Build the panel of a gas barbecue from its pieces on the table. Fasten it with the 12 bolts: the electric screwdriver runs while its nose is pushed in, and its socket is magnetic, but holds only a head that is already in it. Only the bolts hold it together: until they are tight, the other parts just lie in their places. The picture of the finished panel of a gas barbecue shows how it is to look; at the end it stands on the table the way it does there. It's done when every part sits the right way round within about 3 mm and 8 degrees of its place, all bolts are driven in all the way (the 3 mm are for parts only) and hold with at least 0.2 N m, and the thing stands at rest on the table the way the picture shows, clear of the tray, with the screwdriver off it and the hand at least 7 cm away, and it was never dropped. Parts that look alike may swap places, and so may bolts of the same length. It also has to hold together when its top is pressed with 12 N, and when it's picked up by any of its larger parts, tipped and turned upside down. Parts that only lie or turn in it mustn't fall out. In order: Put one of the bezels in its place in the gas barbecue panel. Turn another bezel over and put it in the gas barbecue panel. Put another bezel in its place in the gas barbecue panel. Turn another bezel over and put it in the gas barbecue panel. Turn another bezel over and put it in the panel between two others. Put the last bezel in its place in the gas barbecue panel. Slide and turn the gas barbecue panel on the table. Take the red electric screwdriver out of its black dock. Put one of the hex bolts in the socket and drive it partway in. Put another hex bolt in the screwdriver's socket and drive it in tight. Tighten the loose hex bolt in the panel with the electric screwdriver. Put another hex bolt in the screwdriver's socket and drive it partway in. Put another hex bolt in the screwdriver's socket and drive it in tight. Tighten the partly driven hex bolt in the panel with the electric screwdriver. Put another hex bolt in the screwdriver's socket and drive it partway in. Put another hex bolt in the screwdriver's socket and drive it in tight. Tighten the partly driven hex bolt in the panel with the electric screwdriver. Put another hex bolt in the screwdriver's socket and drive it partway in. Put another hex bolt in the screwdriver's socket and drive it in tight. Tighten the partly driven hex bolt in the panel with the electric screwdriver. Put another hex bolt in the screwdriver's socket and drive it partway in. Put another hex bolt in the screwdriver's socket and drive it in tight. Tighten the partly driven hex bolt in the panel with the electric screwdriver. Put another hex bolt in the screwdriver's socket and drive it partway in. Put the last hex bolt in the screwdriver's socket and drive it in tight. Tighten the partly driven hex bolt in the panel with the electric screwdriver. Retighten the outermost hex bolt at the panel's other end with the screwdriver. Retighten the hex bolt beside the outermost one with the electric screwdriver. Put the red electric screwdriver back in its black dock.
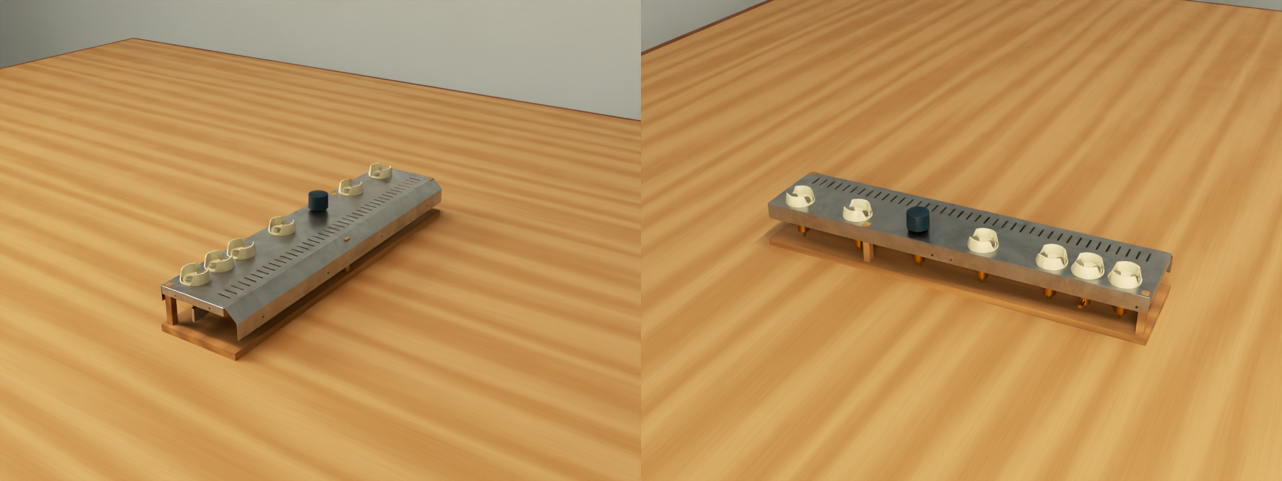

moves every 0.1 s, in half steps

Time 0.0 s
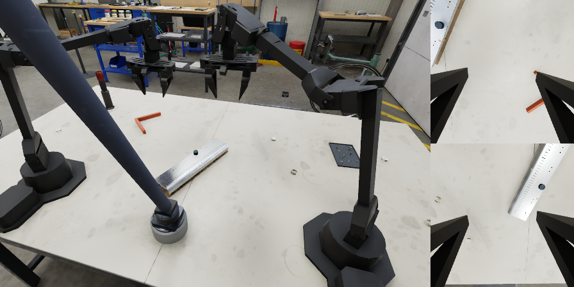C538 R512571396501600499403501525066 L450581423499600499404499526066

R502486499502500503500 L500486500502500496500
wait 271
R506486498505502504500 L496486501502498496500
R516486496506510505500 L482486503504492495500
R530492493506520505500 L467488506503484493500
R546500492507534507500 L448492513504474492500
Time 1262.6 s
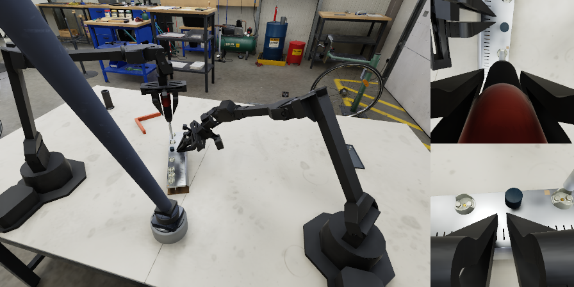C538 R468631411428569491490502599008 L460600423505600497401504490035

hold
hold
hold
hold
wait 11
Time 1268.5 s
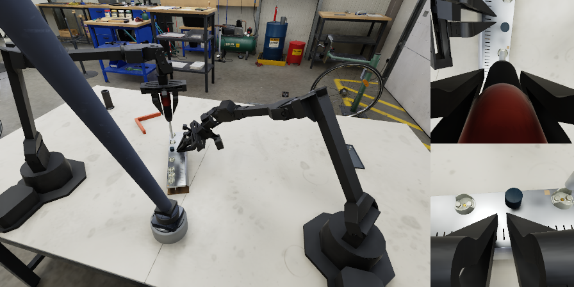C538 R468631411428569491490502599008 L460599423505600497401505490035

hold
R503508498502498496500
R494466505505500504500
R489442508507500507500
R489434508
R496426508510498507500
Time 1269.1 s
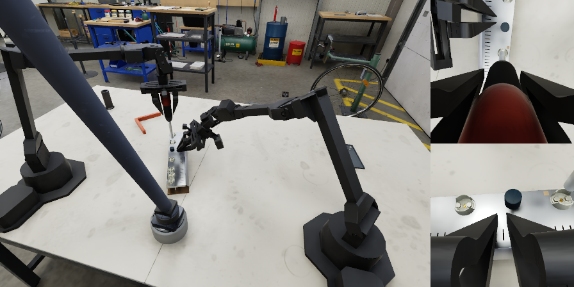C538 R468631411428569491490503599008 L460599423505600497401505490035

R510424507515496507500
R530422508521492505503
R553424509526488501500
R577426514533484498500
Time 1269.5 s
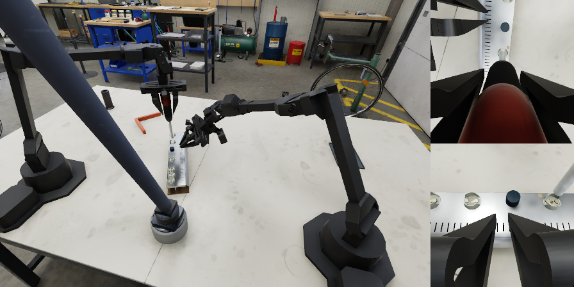C538 R472625411429570493485495599011 L460599423505600497401505490035

R596426517541480495500
R612426518547474493500
R623430517549472492500
R630436517550470491500
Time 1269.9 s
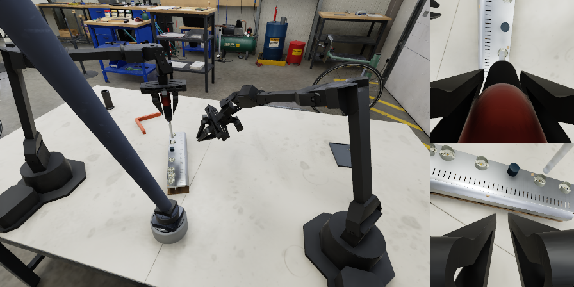C538 R490619413434575499469474591011 L460599423505600497401505490035

R635444516549468489500
R635452516548466485500
R634458515547466483500
R634466515546464482500
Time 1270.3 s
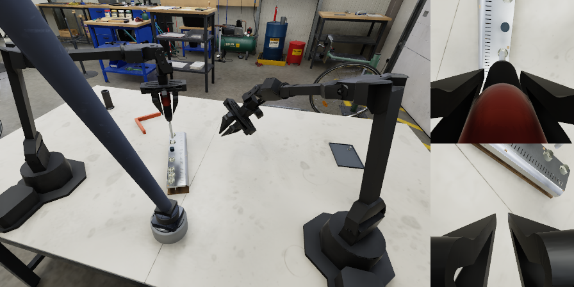C538 R511616416441580506449457575011 L460599423505600497401505490035

R633472517543464481500
R632480519540464481500
R632482519539464479500
R635484516538462478500
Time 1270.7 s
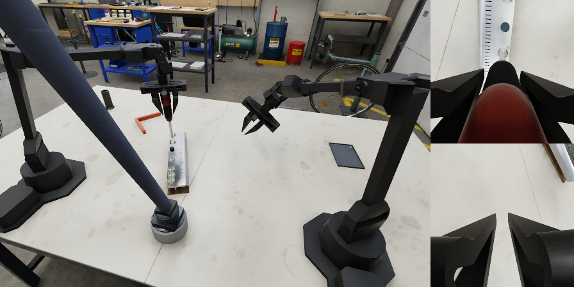C538 R532616418449585511430451552011 L460599423505600497401505490035

R637484512535460477500
R641484512532460477500
R643484510530460476500
R641484512529460475500
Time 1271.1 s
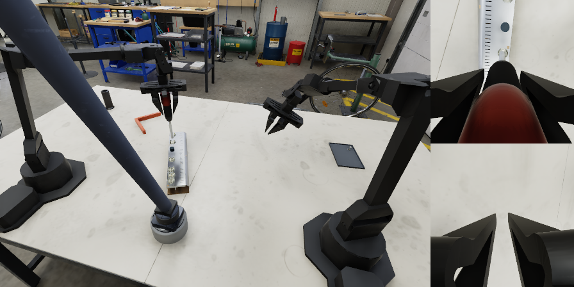C538 R551617420457589514415455528011 L460599423505600497401505490035

R640486513526460474500
R637490515523460474500
R636494518520458473500
R638496521519458474500
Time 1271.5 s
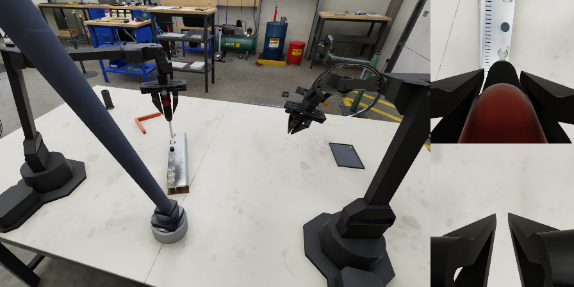C538 R576618421468594515405468498011 L460599423505600497401505490035

R638498521516458474500
R640500517511458475500
R640500517510458476500
R638504517507458475500
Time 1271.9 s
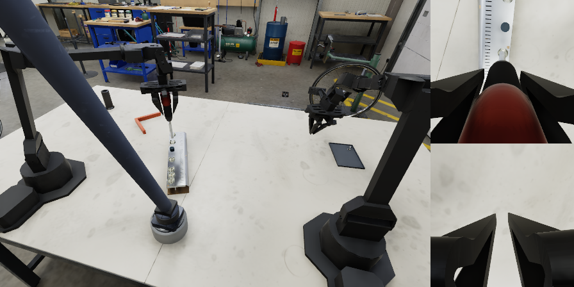C538 R597620423477597513406481473011 L460599423505600497401505490035

R639510516505458477500
R638518514504458478500
R638526514502458479500
R634532515500458480500
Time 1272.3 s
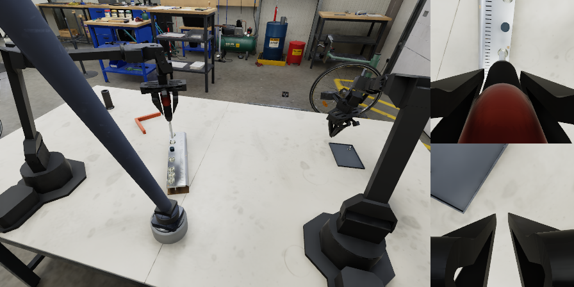C538 R619624424486599509414492450011 L460599423505600497401505490035

R629536515499460481500
R616540518500464483500
R602540518498470484500
R583538516501476487500
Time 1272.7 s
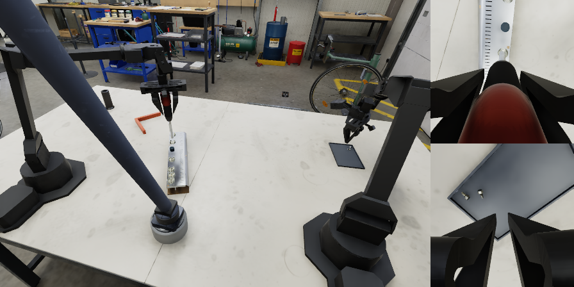C538 R636633425492600504425497433011 L460599423506600497401505490035

R563532516500482490500
R544524513503488493500
R528514512
R515506511
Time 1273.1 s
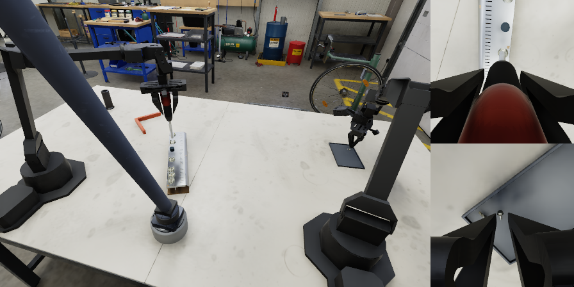C538 R642639425494600502430498429011 L460599423506600497401505490035

hold
R508492511505500496500
hold
R506488508
R506488508
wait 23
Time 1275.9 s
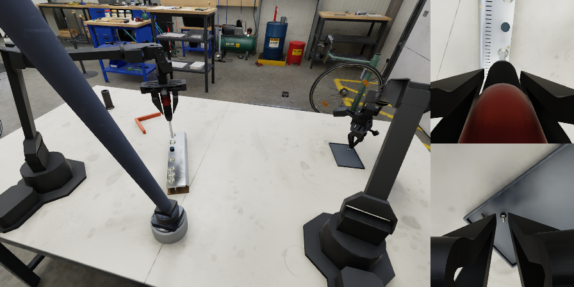C538 R642639426495600503430498429011 L460599423506600497401505490035

R502496506503496498500
R498504504502492499500
R495508504502490499500
R492512503500490500500
hold
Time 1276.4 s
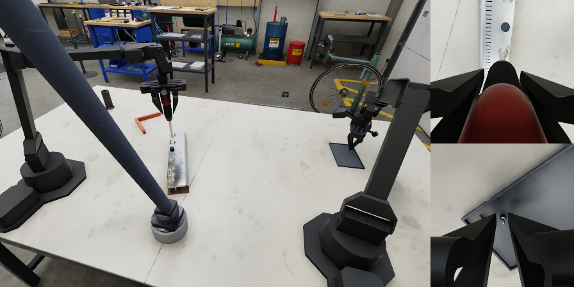C538 R642640426495600503432499426011 L460599423506600497401505490035

R496504505
hold
R500496503502498499500
hold
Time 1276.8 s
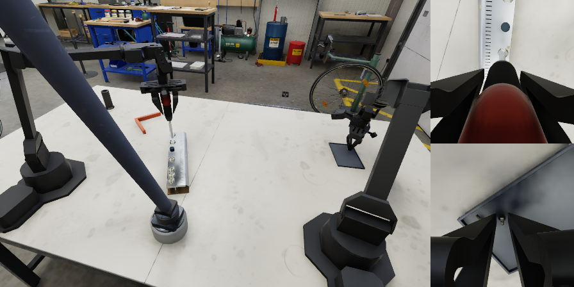C538 R642642426495600502434498425011 L460599423506600497401505490035

R500494503 L500468500
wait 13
R501494504502498499497
hold
hold
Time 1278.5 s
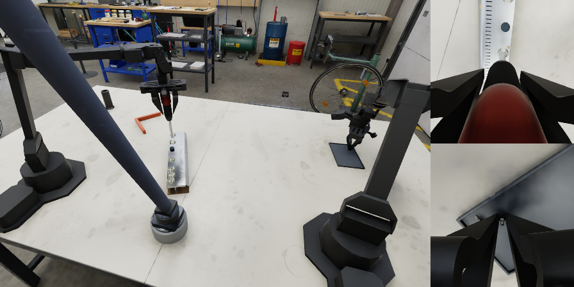C538 R641642426495600502434498425007 L460599423506600497401505490035

R501492504503498498497
hold
hold
R500492503
R500492503502500499500
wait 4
R497482502503496498500
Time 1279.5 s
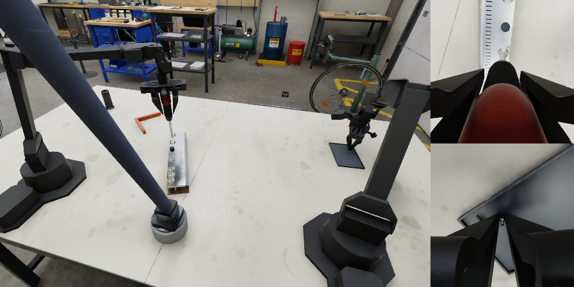C538 R642642426495600502434498425006 L460599423506600497401505490035

R497470502506494495500
R496468501
hold
hold
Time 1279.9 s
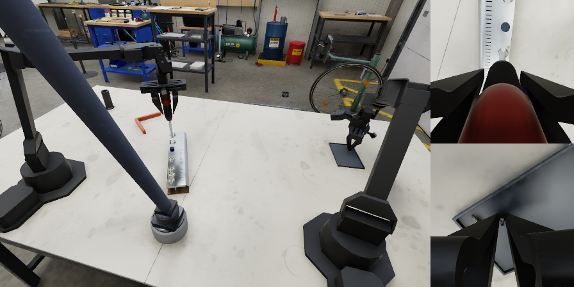C538 R641642425495600502436498423006 L460599423506600497401505490035

R501468509
R501468509508498497505
hold
hold
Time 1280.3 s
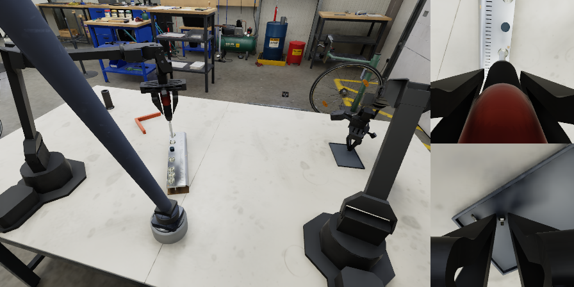C538 R641642425495600502436498423011 L460599423506600497401506490035

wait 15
R504468509
hold
hold
hold
R503468510
R501466514508502494500
R496462522508506494500
R494460526
R496458525509504496500
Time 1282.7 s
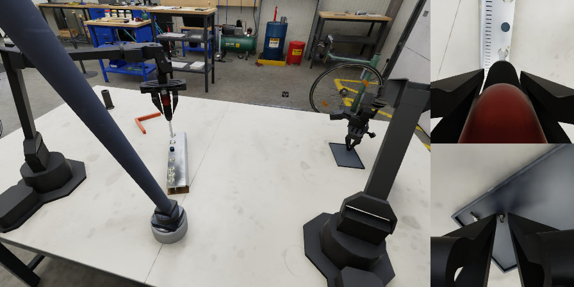C538 R640642425495600502435498424011 L460599423506600497401506490035

R499474516508500497500
R501494504502502499500
R500500503
R501504502
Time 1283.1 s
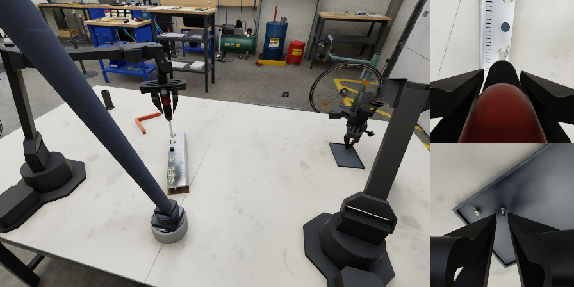C538 R639641427496600502434499425011 L460599423506600497401506490035

R500504500
hold
hold
R500496503
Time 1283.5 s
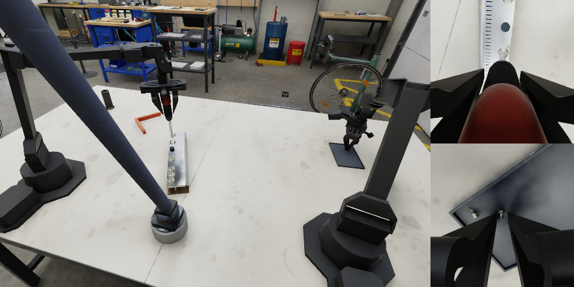C538 R639643426496600502434499425011 L460598423506600497401506490035

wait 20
R501490504
R503482508503500498500
R504478509505500496489
R504476509
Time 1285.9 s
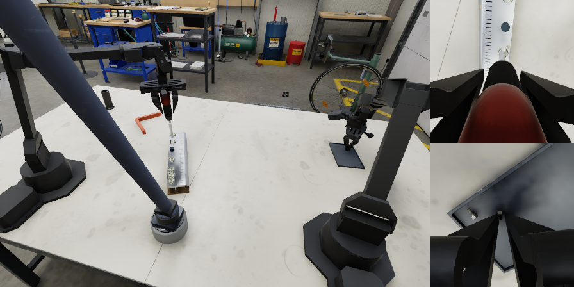C538 R639643426496600502434498425007 L460598423506600497401506490035

hold
hold
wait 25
R505470511508500497500 L503466498
R505460514 L507456493504496492500
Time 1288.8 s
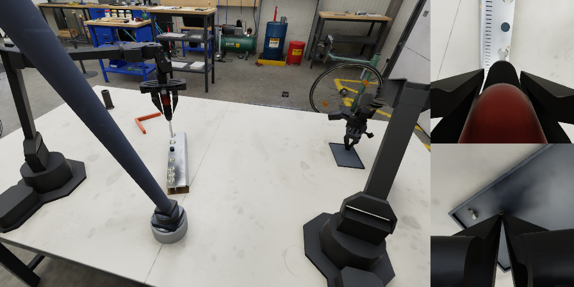C538 R639643426496600502434498425002 L460598423506600497401506490035

R505452514509500496500 L516448484503490493500
R503444515 L527444469501482492500
R495440514510502497500 L537440452501474492500
R480440507508506501500 L545436436499466491500
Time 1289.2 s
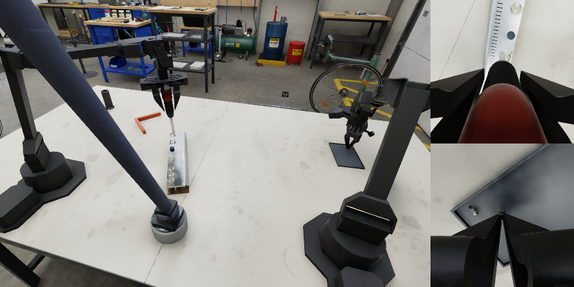C538 R639640426495600502433498426002 L463592418508600498403507478035

R460440502507514507500 L550434425499462491500
R436442500508520511500 L550438425499462491500
R413446496508528519500 L544446434499468491500
R389448493508536524500 L533456449500476493500
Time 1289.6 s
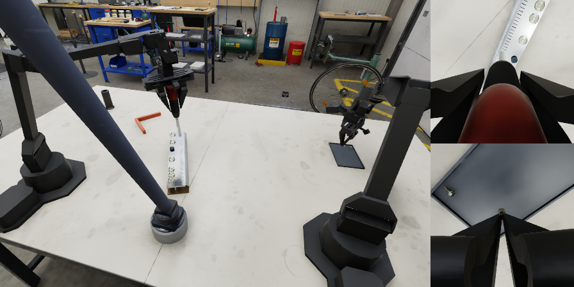C538 R629636425488599504425494435002 L470586407510599498410508457035

R375450491505542531500 L523464466500484493500
R364452489503546532500
R360452490500546534500
R359454493497548537500
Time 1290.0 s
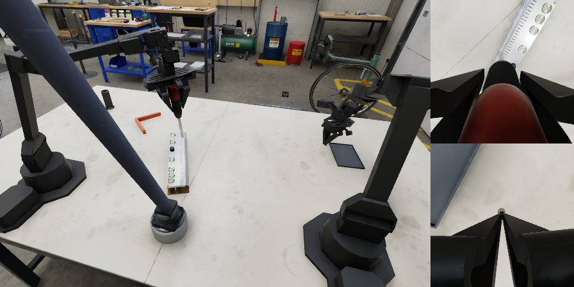C538 R611632423474596507414480454002 L472584404511599498412509453035

R358454494492548537500
R359458493490548537500
R358458491485546538500
R357458487482544537500
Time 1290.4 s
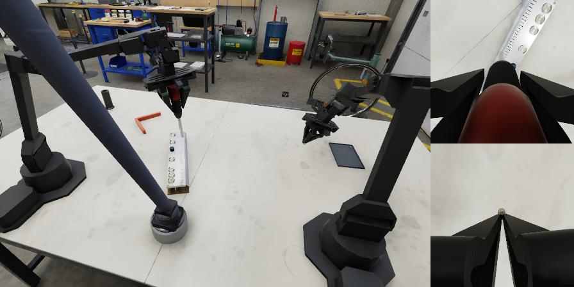C538 R586629421455589508411456485002 L472584404511599498412509453035

R355458483478544538500
R356458481472544537500
R356458481470542537500
R355458483467542536500
